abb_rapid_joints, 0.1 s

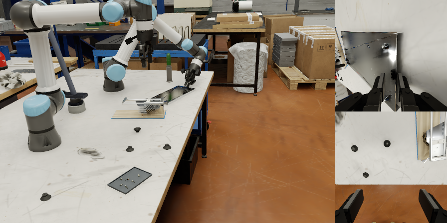R joints 11 1 89 89 90 11, 525 -197 352, 0 0 -100, 0 100 0, 85. L joints -33 34 96 89 65 -65, 579 478 32, -28 -68 -68, 26 63 -73, 20. Camera 982 -1583 703, -24 89 -38, 97 24 -4
T_ROB_R: MoveAbsJ [10.5,0.8,88.5,89.4,90.0,10.5], vmax, fine, tool0;
T_ROB_R: g_MoveTo 85.2;
T_ROB_L: MoveAbsJ [-33.0,33.9,96.4,88.9,65.4,-64.8], vmax, fine, tool0;
T_ROB_L: g_MoveTo 19.7;

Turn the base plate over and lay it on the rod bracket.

T_ROB_L: MoveAbsJ [-32.7,33.4,96.4,87.3,64.9,-64.9], vmax, fine, tool0;
